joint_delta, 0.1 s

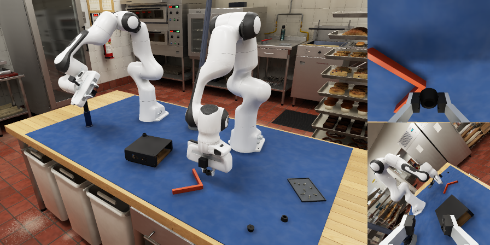R joints 9 5 -24 135 79 102 -96, 520 -262 336, 0 100 0, 71 0 -71, 38. L joints 22 11 -23 155 15 15 -14, 463 389 76, 1 0 -100, -2 100 0, 23. Camera 1257 891 717, -72 -57 -40, -61 79 -3

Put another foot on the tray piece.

R500500500500500500500500 L551473513518454507542494
